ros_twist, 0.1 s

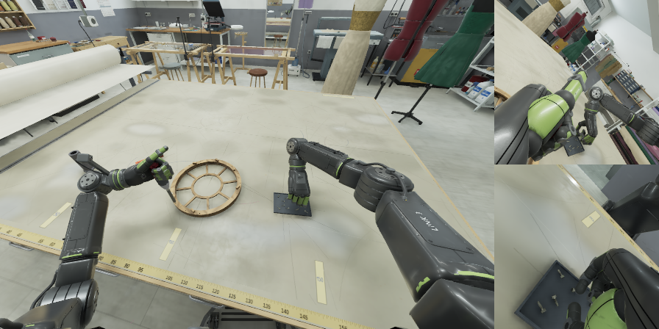R 469 -206 786, -7 -1 -100, -100 -3 7, 4, tips 18 33 107, 18 61 108, 6 44 74, -10 40 66, -22 39 59. L 435 230 990, -37 -93 -1, -93 37 -4, 0, tips 65 -95 79, 22 -35 68, 5 -33 69, -11 -33 69, -29 -46 76. Base. Head 0 45. Camera 105 1 1363, 70 0 -71, 0 -100 0

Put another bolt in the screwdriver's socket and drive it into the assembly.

right_twist: {linear: {x: 0.000, y: 0.000, z: 0.000}, angular: {x: 0.00, y: 0.00, z: 0.00}}
right_gripper: {position: 0.004}
right_thumb: {thumb_x: 0.000, thumb_y: 0.000, thumb_z: 0.000}
right_index: {index_x: 0.000, index_y: 0.000, index_z: 0.000}
right_middle: {middle_x: 0.000, middle_y: 0.000, middle_z: 0.000}
right_ring: {ring_x: 0.000, ring_y: 0.000, ring_z: 0.000}
right_little: {little_x: 0.000, little_y: 0.000, little_z: 0.000}
left_twist: {linear: {x: 0.011, y: 0.000, z: -0.007}, angular: {x: 0.00, y: 0.00, z: 0.00}}
left_gripper: {position: 0.000}
left_thumb: {thumb_x: 0.000, thumb_y: 0.000, thumb_z: 0.000}
left_index: {index_x: 0.000, index_y: 0.000, index_z: 0.000}
left_middle: {middle_x: 0.000, middle_y: 0.000, middle_z: 0.000}
left_ring: {ring_x: 0.000, ring_y: 0.000, ring_z: 0.000}
left_little: {little_x: 0.000, little_y: 0.000, little_z: 0.000}
cmd_vel: {linear: {x: 0.000, y: 0.000}, angular: {z: 0.00}}
head: {pan: 0.00, tilt: 0.00}
